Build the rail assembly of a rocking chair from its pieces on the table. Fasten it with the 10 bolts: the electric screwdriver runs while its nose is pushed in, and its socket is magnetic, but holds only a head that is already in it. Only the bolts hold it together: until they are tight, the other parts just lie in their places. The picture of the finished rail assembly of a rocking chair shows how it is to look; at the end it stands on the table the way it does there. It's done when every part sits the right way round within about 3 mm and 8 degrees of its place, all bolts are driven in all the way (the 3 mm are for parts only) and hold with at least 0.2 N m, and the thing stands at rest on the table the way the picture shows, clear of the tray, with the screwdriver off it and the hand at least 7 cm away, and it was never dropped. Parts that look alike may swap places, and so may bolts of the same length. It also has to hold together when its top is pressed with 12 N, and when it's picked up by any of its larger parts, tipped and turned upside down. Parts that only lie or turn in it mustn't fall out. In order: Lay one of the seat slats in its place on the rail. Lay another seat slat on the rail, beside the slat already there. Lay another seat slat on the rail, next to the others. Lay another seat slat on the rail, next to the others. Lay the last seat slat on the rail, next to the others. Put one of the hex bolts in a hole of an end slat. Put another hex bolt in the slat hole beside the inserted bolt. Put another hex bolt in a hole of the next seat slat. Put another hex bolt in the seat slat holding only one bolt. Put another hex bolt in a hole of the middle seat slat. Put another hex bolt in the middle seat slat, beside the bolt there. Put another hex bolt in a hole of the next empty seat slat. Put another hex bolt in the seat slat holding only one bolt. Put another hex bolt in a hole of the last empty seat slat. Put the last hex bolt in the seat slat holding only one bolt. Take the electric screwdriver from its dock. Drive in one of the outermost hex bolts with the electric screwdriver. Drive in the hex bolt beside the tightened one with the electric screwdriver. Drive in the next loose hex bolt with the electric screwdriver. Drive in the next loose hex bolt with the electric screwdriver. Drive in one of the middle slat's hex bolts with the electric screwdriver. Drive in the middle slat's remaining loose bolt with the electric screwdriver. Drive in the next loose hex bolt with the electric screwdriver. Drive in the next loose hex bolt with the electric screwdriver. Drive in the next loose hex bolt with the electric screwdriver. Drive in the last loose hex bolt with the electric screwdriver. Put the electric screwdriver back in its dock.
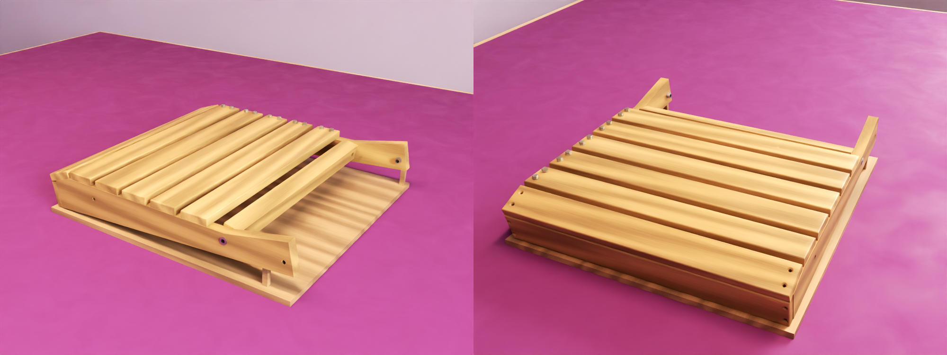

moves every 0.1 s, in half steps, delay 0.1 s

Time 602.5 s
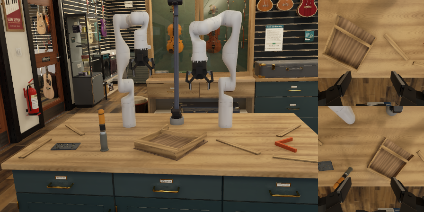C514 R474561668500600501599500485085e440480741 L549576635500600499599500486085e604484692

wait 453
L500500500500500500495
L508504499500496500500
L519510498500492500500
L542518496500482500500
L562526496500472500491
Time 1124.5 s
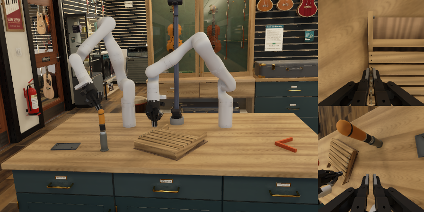C514 R406606669542586472416549524008e417484730 L486633670499600499578500438006e555516659

R475506489514536496500
R475508489514536496500
R475506487514536496500
R475506489513536494500
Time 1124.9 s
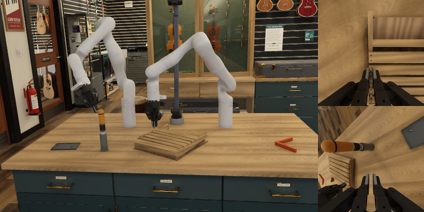C514 R401608667537588470430548553008e416484727 L486633670499600499578500438006e555516659

R474506490511538495500
R475510489511536495500
R477510488511536495500
R477512488510536493500
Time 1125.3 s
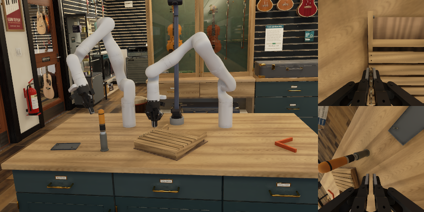C514 R396609664533589469446545571008e416485726 L486633670499600499578500438006e555516659

R477512488510536493500
R476514486510536493500
R476512486510536493500
R477514488509536491500
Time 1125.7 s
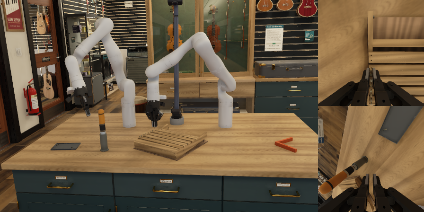C514 R392611662529590467469541586008e414486723 L486633670499600499578500438006e555516659

R477514488509536491500
R476518486509538491500
R478518486509538491500
R480522485509536491500
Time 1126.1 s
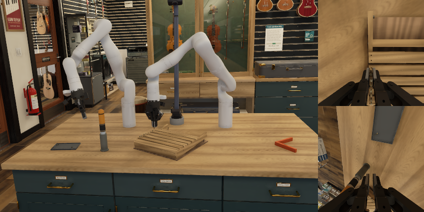C514 R387614659526590466496536593008e412487719 L486633670499600499578500438006e555516659

R477524484509536491500
R479528483509536490500
R477528484509536490500
R477532484509536490500
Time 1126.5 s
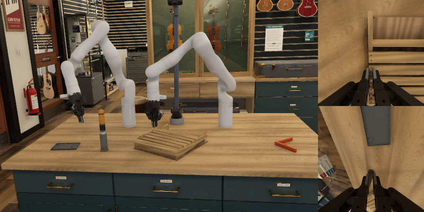C514 R383619655523591466524529593008e409490713 L486633670499600499578500438006e555516659

R477534484509536490500
R479536483508536488500
R478538481508536488500
R479544483509536490500
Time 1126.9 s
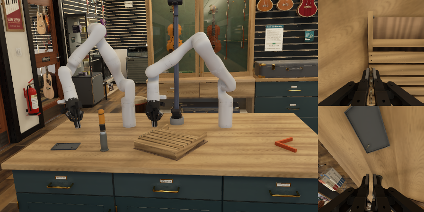C514 R379626651522591466550520585008e404494706 L486633670499600499578500438006e555516659

R482548484509536490500
R481552482506536489500
R478554481506536489500
R482552484508534488500
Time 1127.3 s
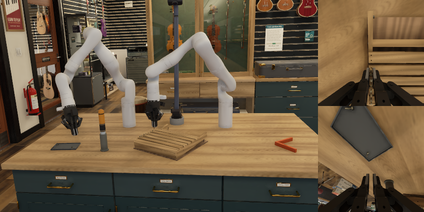C514 R374637647521591465574509567008e397503696 L486633670499600499578500438006e555516659

R485546485507530490500
R488534488504522494500
R492522493502514495500
hold
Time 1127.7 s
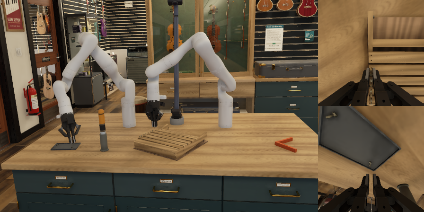C514 R371646644520592466585501553008e394507691 L486633670499600499578500438006e555516659

hold
hold
R500500500
hold
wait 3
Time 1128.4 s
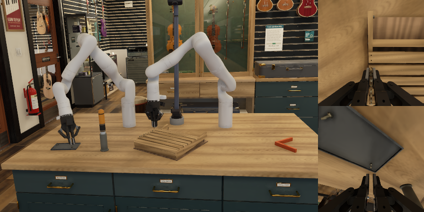C514 R371647643520591465586500550008e393508690 L486633670499600499578500438006e555516659

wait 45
R500502500 L500502500
R498510501500502500500 L500506500
R499516503 L500508500
R499516503500502500500 L502510499
R500512500 L499510498
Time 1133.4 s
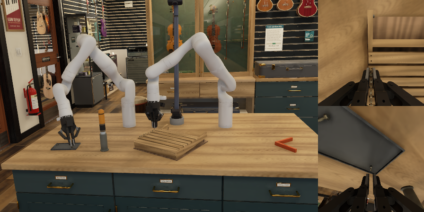C514 R370649644520591465587500549008e392510690 L486634669499600499578500438006e555516659

R500512500 L499510498
R501510502
R500506500 L500502500
R500504500 L503504501
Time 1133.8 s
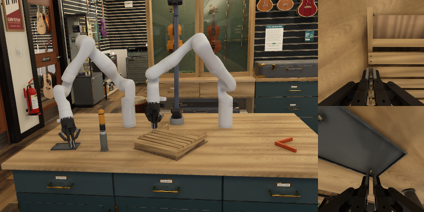C514 R370651644520591465587500549008e391511689 L486636669499600499578500438006e554517659

R499504498
R499504498 L503502501
R499504498 L500502500
R500504500500500500492 L497502499
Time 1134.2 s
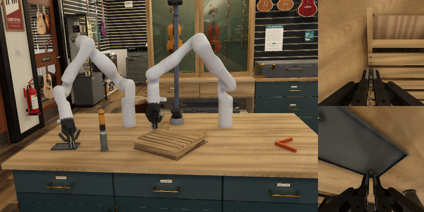C514 R370652644520591465587500549008e390511689 L486636669499600499578500438006e554517659

L497502497
L498500496
L501500497
L504502500
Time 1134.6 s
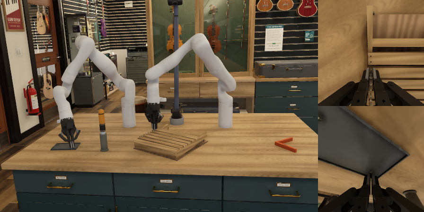C514 R370652644520591465587500549002e390511689 L486637669499600499578500438006e554517658

L503502501
hold
L499502498
hold
